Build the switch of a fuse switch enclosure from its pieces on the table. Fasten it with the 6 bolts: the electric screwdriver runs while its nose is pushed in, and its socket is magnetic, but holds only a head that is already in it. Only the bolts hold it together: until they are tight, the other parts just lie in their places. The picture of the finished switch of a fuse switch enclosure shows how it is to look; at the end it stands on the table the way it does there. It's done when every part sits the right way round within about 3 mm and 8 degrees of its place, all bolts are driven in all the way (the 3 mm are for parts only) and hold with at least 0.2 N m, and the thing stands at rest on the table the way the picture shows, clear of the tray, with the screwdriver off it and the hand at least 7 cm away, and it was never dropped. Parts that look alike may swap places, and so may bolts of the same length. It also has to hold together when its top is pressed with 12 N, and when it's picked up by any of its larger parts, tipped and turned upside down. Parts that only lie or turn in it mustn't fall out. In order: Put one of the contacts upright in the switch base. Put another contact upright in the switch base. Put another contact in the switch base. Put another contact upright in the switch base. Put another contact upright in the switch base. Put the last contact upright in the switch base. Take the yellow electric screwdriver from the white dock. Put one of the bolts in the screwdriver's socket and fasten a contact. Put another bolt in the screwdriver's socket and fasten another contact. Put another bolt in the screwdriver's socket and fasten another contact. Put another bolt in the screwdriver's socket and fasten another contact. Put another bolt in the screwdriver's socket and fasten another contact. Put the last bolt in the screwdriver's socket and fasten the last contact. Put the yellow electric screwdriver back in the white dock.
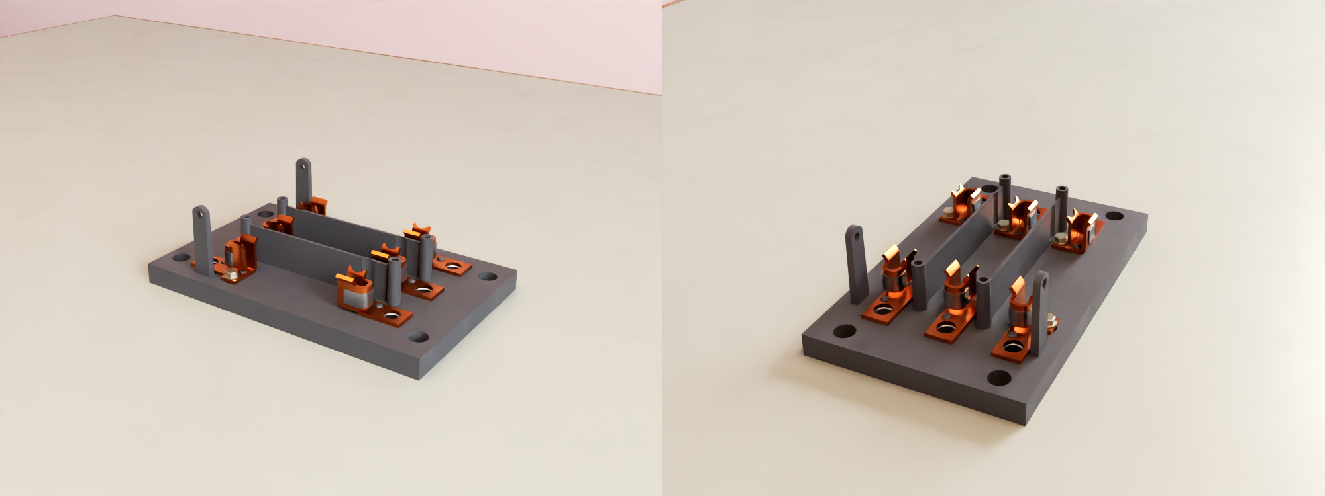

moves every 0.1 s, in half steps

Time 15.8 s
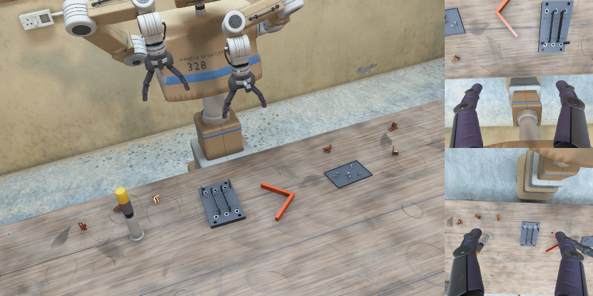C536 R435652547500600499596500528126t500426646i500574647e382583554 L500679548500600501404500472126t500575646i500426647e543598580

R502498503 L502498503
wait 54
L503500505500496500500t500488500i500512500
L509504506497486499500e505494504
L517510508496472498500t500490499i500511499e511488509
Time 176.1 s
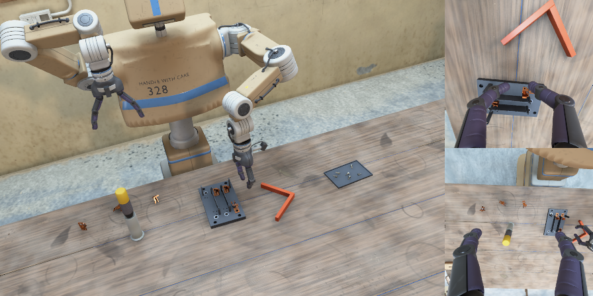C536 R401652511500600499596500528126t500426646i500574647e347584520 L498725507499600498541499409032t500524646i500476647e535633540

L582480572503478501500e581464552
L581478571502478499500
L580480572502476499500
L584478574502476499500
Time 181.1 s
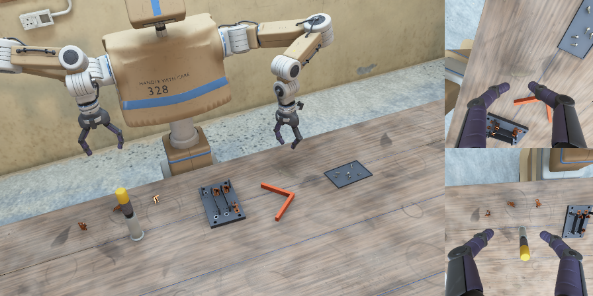C536 R385674505500600499598500519082t500447646i500545647e333594519 L537716542500600499572500430032t500524646i500476647e569627578

R437582478498510501500t500508500i500488500
R438584479497510499500t500508500i500488500e457558490
R433588480496510501500t500508500i500488500
R431590479496512501500t500508500i500488500
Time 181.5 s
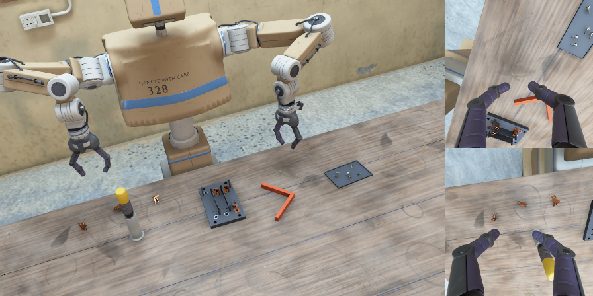C536 R370695500500600498599500511055t500459646i500530647e323606517 L537716542500600499572499430032t500524646i500476647e569626578

R429590478496512501500t500511500i500494500
R431588477496510501500t500512500i500494500
R437584478497510502500t500512500
R439584478498510501500t500502499i500496499e472566512
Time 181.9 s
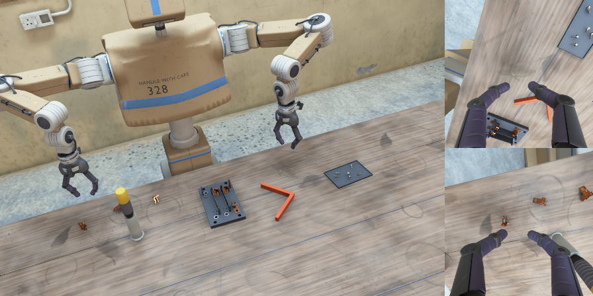C536 R357714495500600497600500503033t500473646i500523647e315621519 L537716542500600499572499430032t500524646i500476647e569626578

R443582480497510499500t500507498i500487496e472568516
R447576483496508501500t500513496i500479492e478564517
R459564486496506501500t500515496i500479492 Le498496497
R473550492t500497502i500510504e495534503
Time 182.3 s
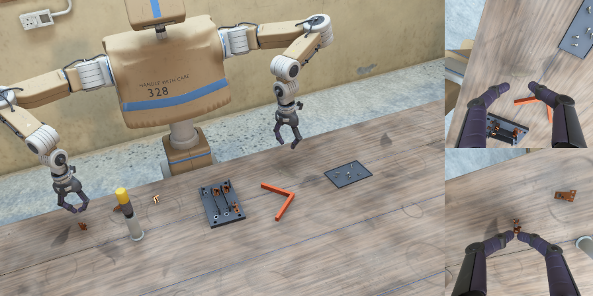C536 R347729491500600497600500498001t500485642i500503640e310633522 L537716541500600499572499430032t500524646i500476647e569627578

R488530496498502501500t500493503
R496520501498502501500i500517505
Rt500499501i500507501
hold
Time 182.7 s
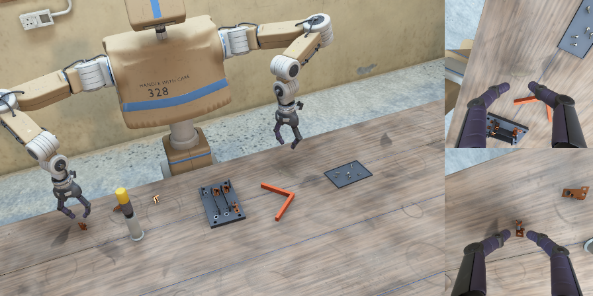C536 R346733491500600496600500497028t500478646i500522646e310636522 L537716541500600499572499430032t500524646i500476647e569627578

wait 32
R501498502
R501502502
R501508502500502500500
R501516502500504500500
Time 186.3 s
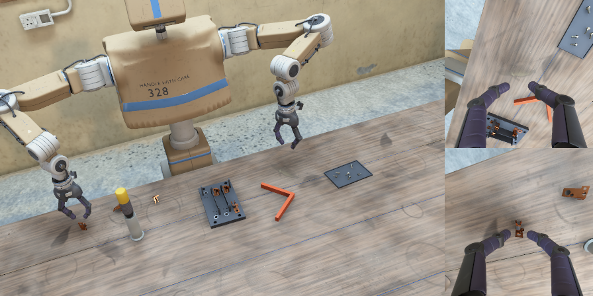C536 R346734491500600496600500497028t500478646i500522646e310636521 L537716542500600499572499430032t500524646i500476647e569627578

R501522502500504500500e506518494
R500526500500504500500
R498528501500506500500e502524496
R500524500499506498500 Le498492494
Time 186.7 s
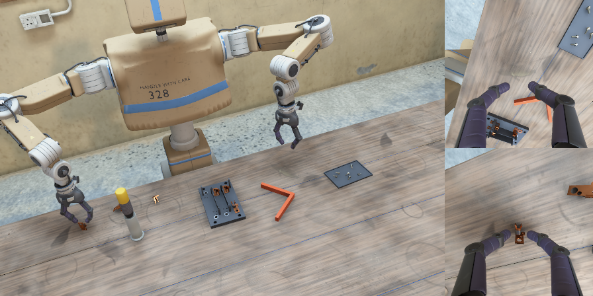C536 R346740490500600496600500493028t500478646i500522646e311640520 L537716541500600499572499430032t500524646i500476647e569628579

R499526503499506498500e506514494
R501518502 Le498492494
R498514504498502501500e503516498
R500500500498502501500
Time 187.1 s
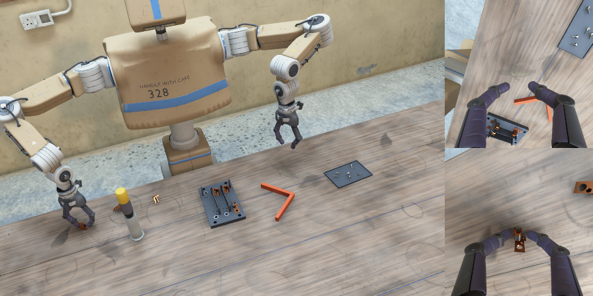C536 R346744490500600495600500490028t500478646i500522646e312641519 L537716541500600499572499430032t500524646i500476647e569627579

hold
hold
Rt500505500i500495500
R501498502
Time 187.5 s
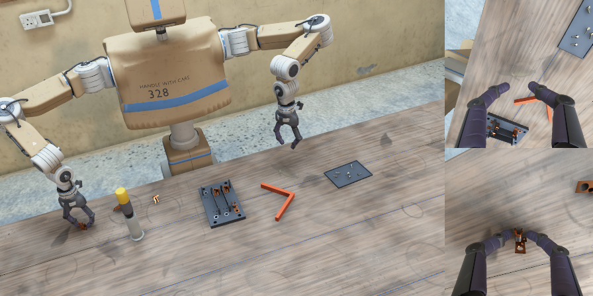C536 R346745491499600496599500490023t500480646i500520647e312642519 L537716542500600499572499430032t500524646i500476647e569627579

Rt500505500i500495500
Rt500505500i500495500
Rt500505500i500495500
Rt500505500i500495500
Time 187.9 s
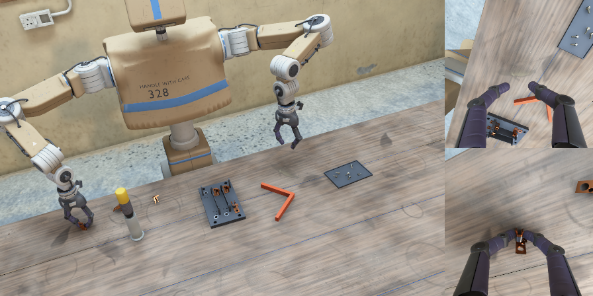C536 R346745491499600496599500490011t500486646i500514647e312642519 L537716542500600499572499430032t500524646i500476647e569627579

Rt500503500i500495500
Rt500503498i500496498
Rt500505498i500494497
hold
Rt500506498i500492497
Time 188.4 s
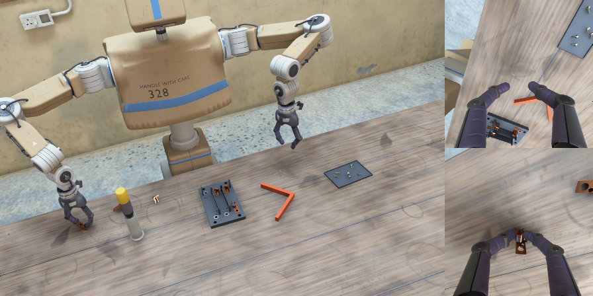C536 R346745490499600496599500490010t500487646i500513646e312642519 L537716542500600499572499430032t500524646i500476647e569627579

hold
hold
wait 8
R501494502
R501488502
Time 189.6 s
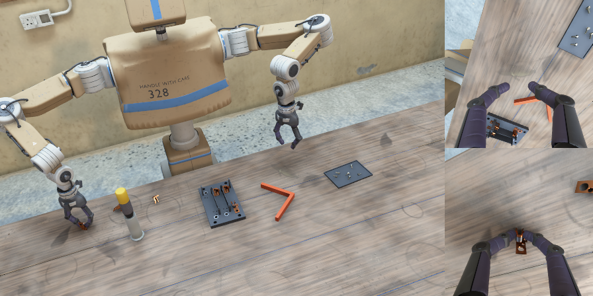C536 R346745490499600496599500490009t500487646i500513646e312642519 L537716542500600499572499430032t500524646i500476647e569627579

R501478502
R501466502501502497500e489498512
R504460502504506492500
R513464501510512486500
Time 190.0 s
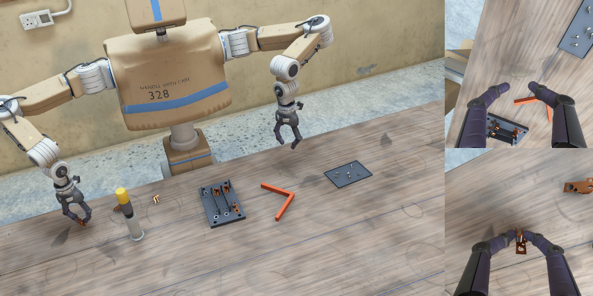C536 R347739491502600497599498488009t500488646i500513646e310641522 L537716542500600499572499430032t500524646i500476647e569628579

R525472498516522477500
R535484495524534464500
R546490493535542455500
R552494494542546452500
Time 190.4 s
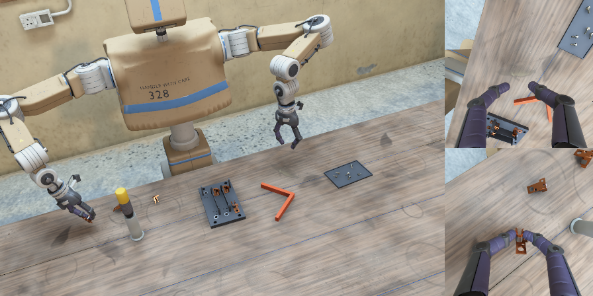C536 R356735490530595513589477460009t500488646i500513646e310641522 L537716542500600499572499430032t500524646i500476647e569628579

R555496496547544451500
R554496497551542454500
R553498500555540456500i500493498
R555500499559538458500
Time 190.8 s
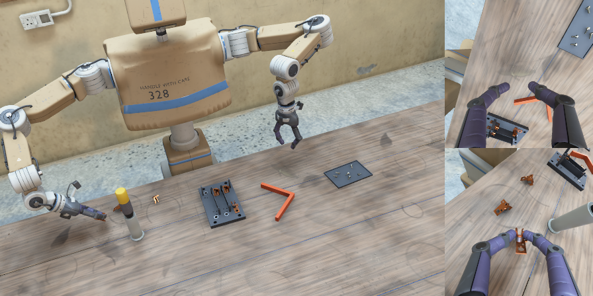C536 R368735490563571531564475427009t500488646i500513647e316647515 L537716542500600499572499430032t500524646i500476647e569628579

R554504497559532463500
R545508499551524468500
R536514500539518476500
R524520500528512484500i500492497
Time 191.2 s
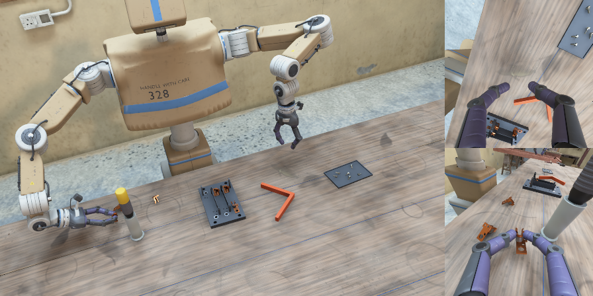C536 R377737489580545539547492412009t500488646i500513647e329661508 L537716541500600499572499430032t500524646i500476647e569628579

R516522502516506492500
R507520503507502496500
R502514503
R501506504
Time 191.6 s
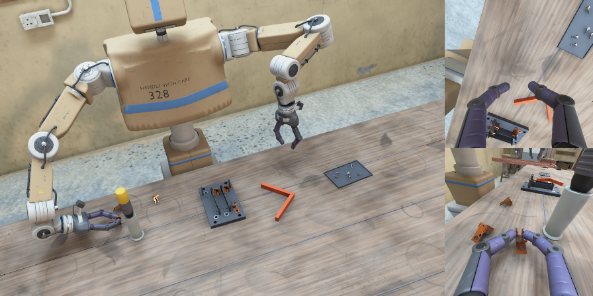C536 R378741489582540540546495411009t500488646i500513647e336668506 L537716542500600499572499430032t500524646i500476647e569628579

hold
hold
hold
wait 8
R499500503
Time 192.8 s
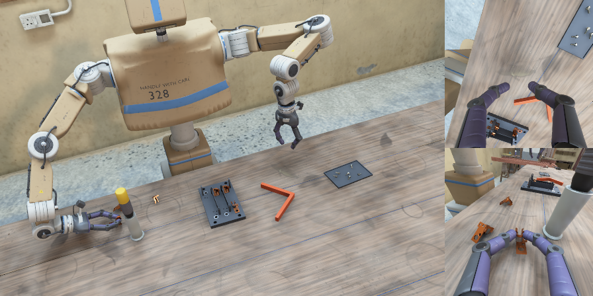C536 R378741489582540540546494411009t500488646i500513647e335668507 L537716542500600499572499430032t500524646i500476647e569628579

R501504502
R501508502501502497500
R501512502
R499512503501502497500
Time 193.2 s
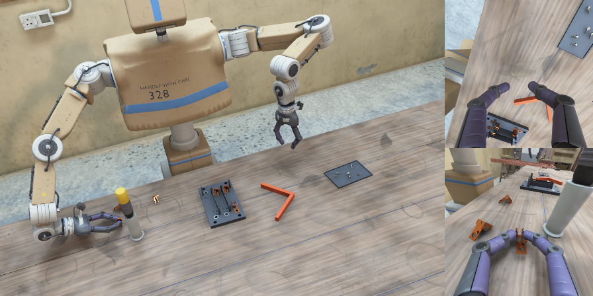C536 R378743489583539540545494411009t500488646i500513647e337671507 L537716542500600499572499430032t500524646i500476647e569628579

R497510502
R496506501
R496502501
R497500502500500500500
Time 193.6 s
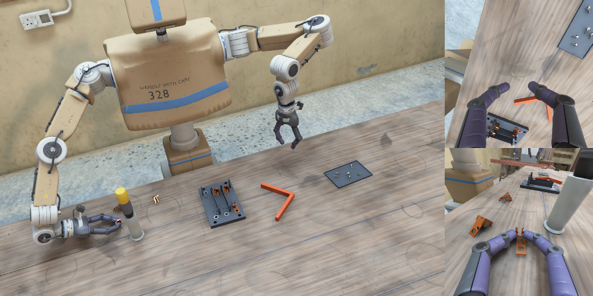C536 R377745488584538539545494411009t500488646i500513647e339674507 L537716542500600499572499430032t500524646i500476647e569628579

hold
hold
hold
Rt500504499i500493498
Rt500502499i500497499
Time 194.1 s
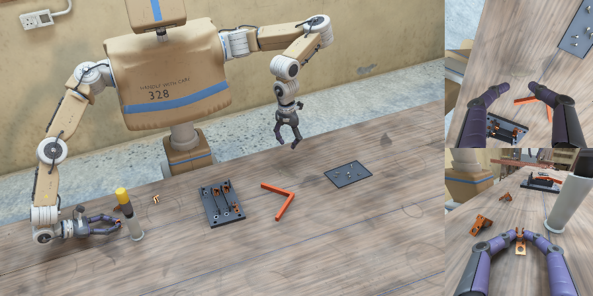C536 R377745488584538539545494411009t500488646i500513647e340674508 L537716542500600499572499430032t500524646i500476647e569628579

Rt500499500i500501500
Rt500497500i500503500
Rt500496500i500504500
Rt500489500i500510500
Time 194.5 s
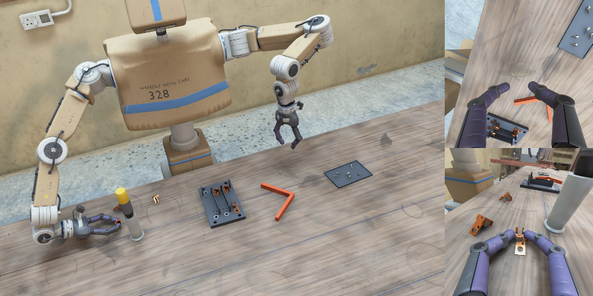C536 R377745488584538539545494411017t500484646i500517647e340674508 L537716542500600499572499430032t500524646i500476647e569628579

Ri500508500
hold
hold
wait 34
R499494503
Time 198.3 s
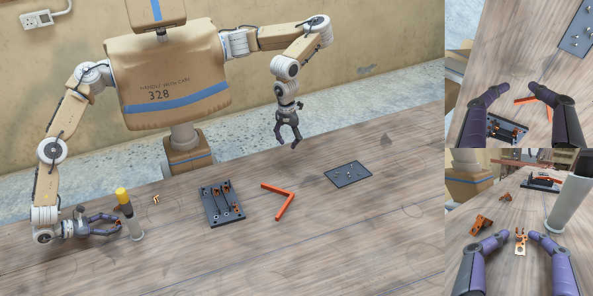C536 R377745488584538539545494411032t500475646i500524647e340674508 L537716542500600499572499430032t500524646i500476647e569628579

R499488503
R498480501
R496468501
R493456500494498502500
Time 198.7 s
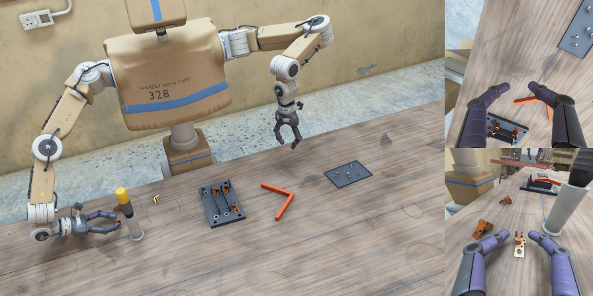C536 R376741488583539539545494411032t500475646i500524647e337671507 L537716542500600499572499430032t500524646i500476647e569628579

R496450501483492504500
R498450501470486508500
R502454503454478514500
R506458506443470519500
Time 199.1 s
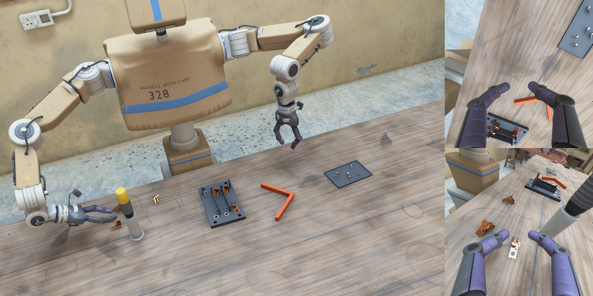C536 R376732488576554536555476420032t500475646i500524647e325657509 L537716542500600499572500430032t500524646i500476647e569628579

R508462504437462521500
R508464504436456524500
R508468504440454526500
R508474504444450528500
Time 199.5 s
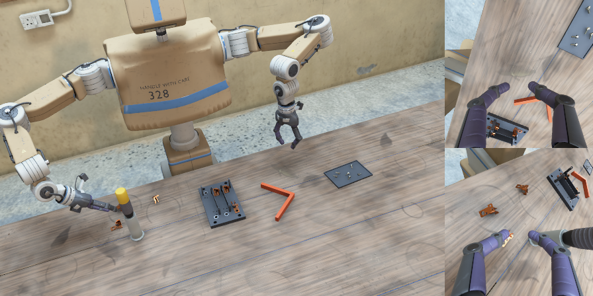C536 R377727488554580526581459457032t500475646i500524647e317645514 L537716542500600499572500430032t500524646i500476647e569628579

R511484505445446530500
R511496505451442531500
R509508506457440534500
R509518506461440536500
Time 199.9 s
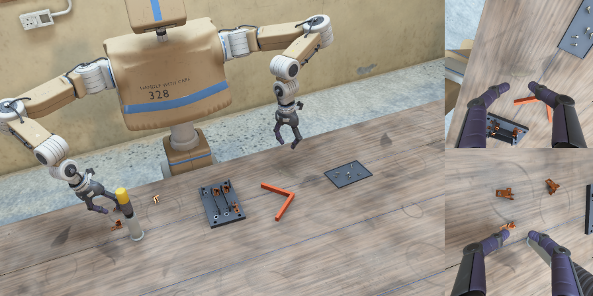C536 R378728488526596513596473507032t500475646i500524647e320639511 L537716542500600499572499430032t500524646i500476647e569628579

R511526505467442537500e564482452
R509528503474448532500 Le499500498
R505528504482460527500e561500461
R505528504488474518500
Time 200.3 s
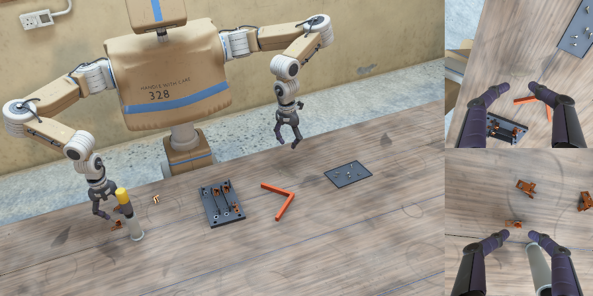C536 R379734488503600501591497542032t500475646i500524647e332636503 L537716542500600499572499430032t500524646i500476647e569627579

R501528504494488509500
R497518502
hold
hold
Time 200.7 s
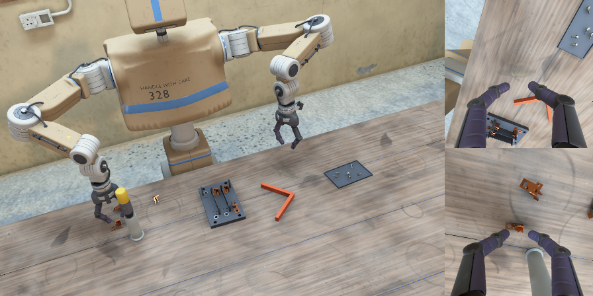C536 R379737488500600499589500545032t500475646i500524647e335639501 L537716542500600499572499430032t500524646i500476647e569627579

hold
R501498502
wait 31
R499502503
R498508501500502500500
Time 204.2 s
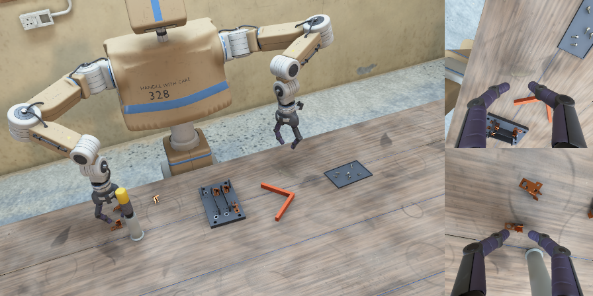C536 R379738488500600500590500544032t500475646i500524647e335639501 L537716542500600499572499430032t500524646i500476647e569627579

R498520501500504500500
R498526501498506501500
R497524502
R499516503500504500500
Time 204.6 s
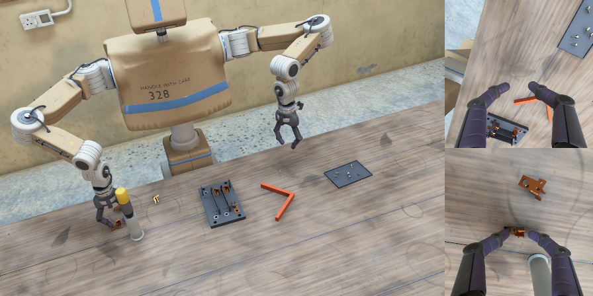C536 R379743488500600499591501541032t500475646i500524647e336643500 L537716542500600499572499430032t500524646i500476647e569627579

hold
R499500503
hold
Rt500505500i500494500
hold
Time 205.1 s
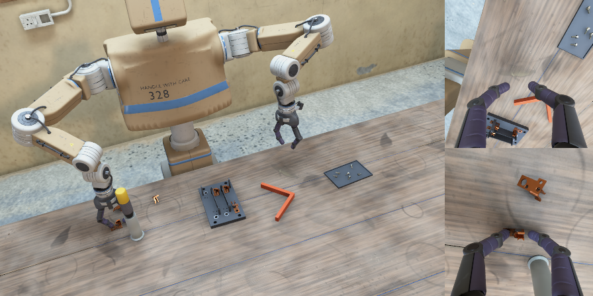C536 R379744488500600500591500540030t500476646i500523647e336643500 L537716542500600499572499430032t500524646i500476647e569627579

Rt500505500i500494500
Rt500505500i500494500
Rt500502499i500497499
Rt500504499i500494498
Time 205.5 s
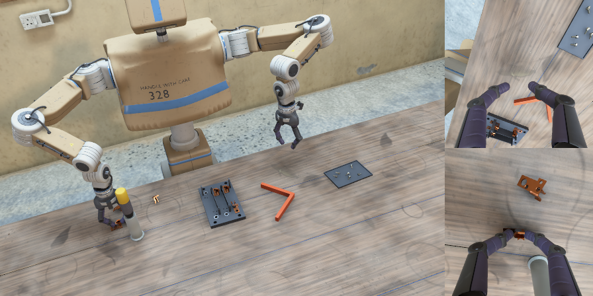C536 R379744488500600500591500540017t500482646i500516647e336643500 L537716542500600499572499430032t500524646i500476647e569627579

Rt500504499
Ri500495499
hold
hold
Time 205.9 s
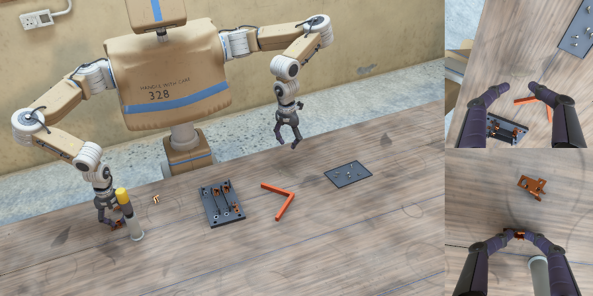C536 R379744488500600500591500540015t500484646i500515646e336643500 L537716542500600499572499430032t500524646i500476647e569627579

hold
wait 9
R498494501
R499490503
R499480503
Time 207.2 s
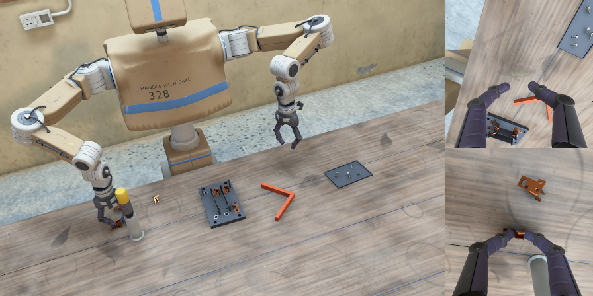C536 R379743488500600499591500540015t500483646i500515647e336643501 L537716542500600499572499430032t500524646i500476647e569627579

R499468503
R500454500
R500444500
R501438502
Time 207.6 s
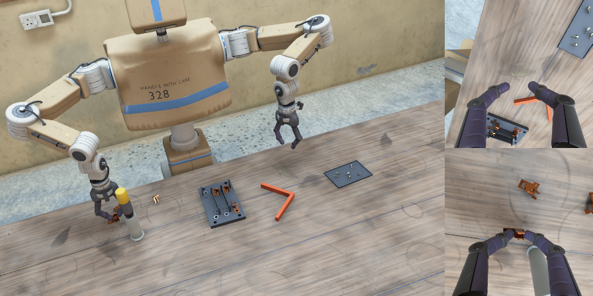C536 R379733488500600499591500540015t500483646i500515647e334638501 L537716542500600499572499430032t500524646i500476647e569627579

R501440504e498462504
R499450503
R498464501
R499480503
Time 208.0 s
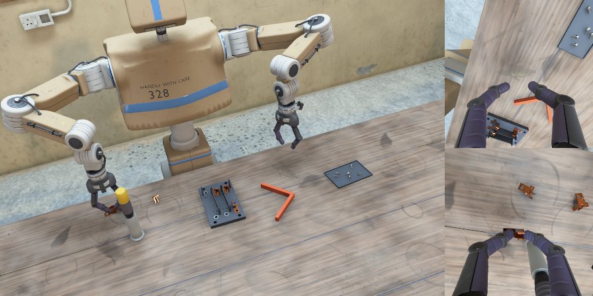C536 R379724488500600499591500540015t500483646i500515647e333632503 L537716542500600499572500430032t500524646i500476647e569627579

R499490503
hold
hold
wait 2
B500508500
